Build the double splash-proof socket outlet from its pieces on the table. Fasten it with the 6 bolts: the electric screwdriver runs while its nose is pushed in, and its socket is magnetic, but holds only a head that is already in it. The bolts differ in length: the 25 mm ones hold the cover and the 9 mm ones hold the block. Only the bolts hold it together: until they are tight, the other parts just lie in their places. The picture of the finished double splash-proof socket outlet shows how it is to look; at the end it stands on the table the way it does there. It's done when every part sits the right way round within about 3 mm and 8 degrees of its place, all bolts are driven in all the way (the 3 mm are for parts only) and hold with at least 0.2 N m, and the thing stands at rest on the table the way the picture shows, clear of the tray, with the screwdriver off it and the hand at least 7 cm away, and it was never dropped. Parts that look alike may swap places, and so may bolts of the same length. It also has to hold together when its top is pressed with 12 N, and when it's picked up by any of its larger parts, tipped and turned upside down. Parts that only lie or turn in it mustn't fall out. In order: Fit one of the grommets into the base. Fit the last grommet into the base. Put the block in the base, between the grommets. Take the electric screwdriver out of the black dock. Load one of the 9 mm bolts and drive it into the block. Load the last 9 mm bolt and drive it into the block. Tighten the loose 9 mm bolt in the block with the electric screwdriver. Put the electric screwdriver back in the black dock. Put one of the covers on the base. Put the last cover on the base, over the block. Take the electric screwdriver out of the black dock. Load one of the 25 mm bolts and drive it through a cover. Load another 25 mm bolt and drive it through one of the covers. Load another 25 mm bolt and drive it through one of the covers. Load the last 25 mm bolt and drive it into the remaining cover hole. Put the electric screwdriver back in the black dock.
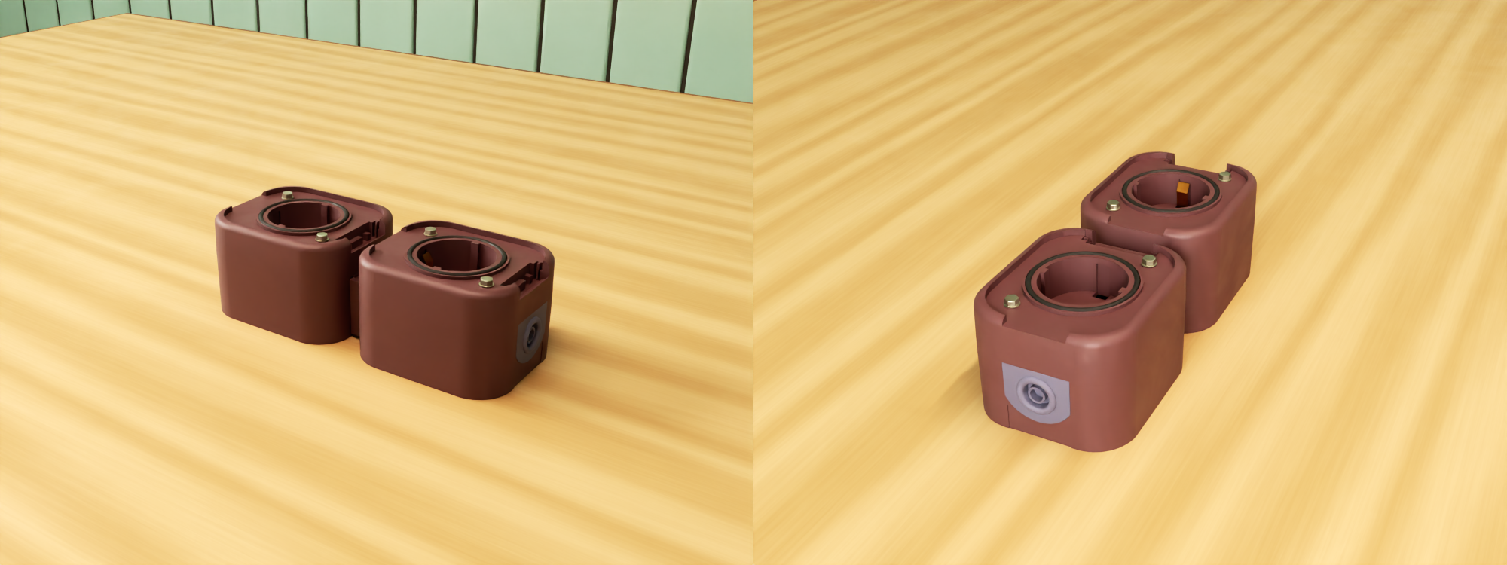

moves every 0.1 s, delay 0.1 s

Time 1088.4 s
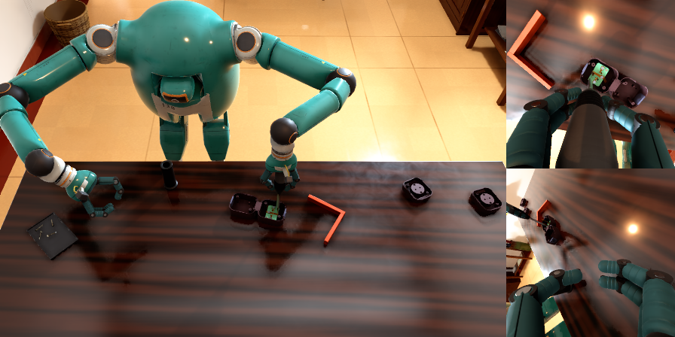C550 R401754432569572495440553440020t500481629i512518631m488518631e319712497 L520757452500600500402500481025t500522645i512480646m488480646e565706510

hold
hold
hold
hold
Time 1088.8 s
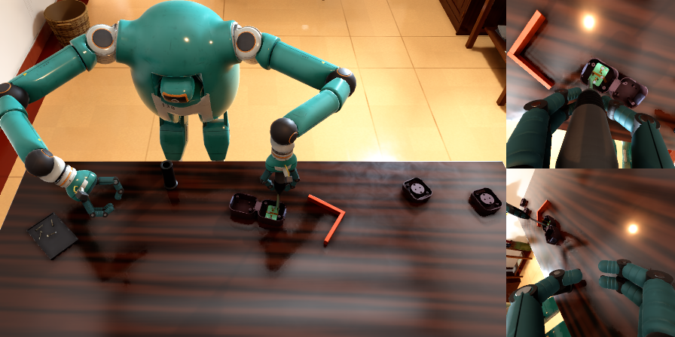C550 R401754432569572495440553440020t500481629i512518631m488518631e319712497 L520757452500600500402500481025t500522645i512480646m488480646e565706510

hold
hold
hold
hold
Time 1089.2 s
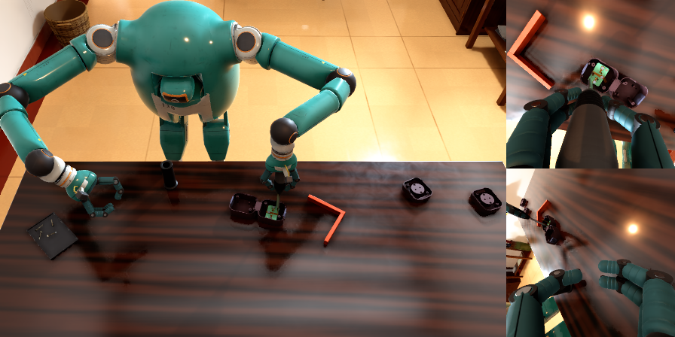C550 R401754432569572495440553440020t500481629i512518631m488518631e319712497 L520757452500600500402500481025t500522645i512480646m488480646e565706510

hold
hold
hold
hold
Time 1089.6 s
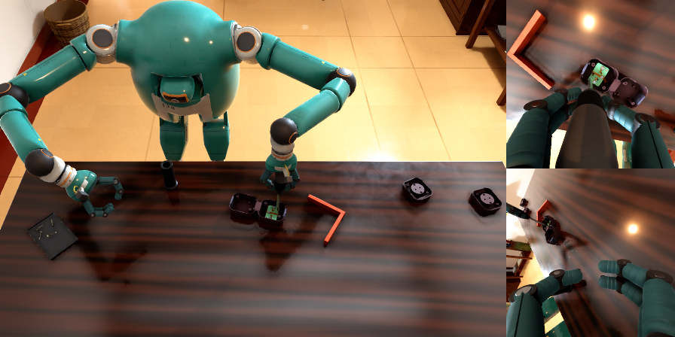C550 R401754432569572495440553440020t500481629i512518631m488518631e319712497 L520757452500600500402500481025t500522645i512480646m488480646e565706510

hold
hold
hold
hold
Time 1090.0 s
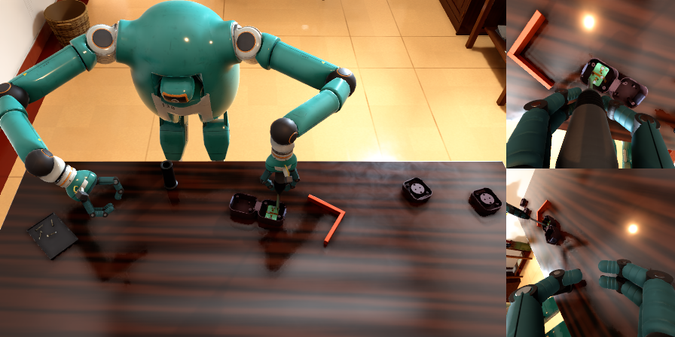C550 R401754432569572495440553440020t500481629i512518631m488518631e319712497 L520757452500600500402500481025t500522645i512480646m488480646e565706510

Lt500484494i500513496m500513495
Lt500493497i500506498m500506498
Lt500501500i500499500m500499500
Lt500501500
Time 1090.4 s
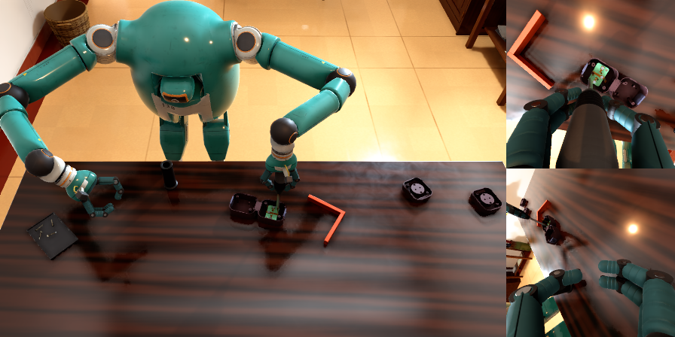C550 R401754432569572495440553440020t500481629i512518631m488518631e319712497 L520757452500600500402500481025t500522645i512479646m488480646e565706510

L500501500
Lt500492498i500506499m500506499
Lt500485495i500512497m500512497
Lt500481493i500515495m500515495
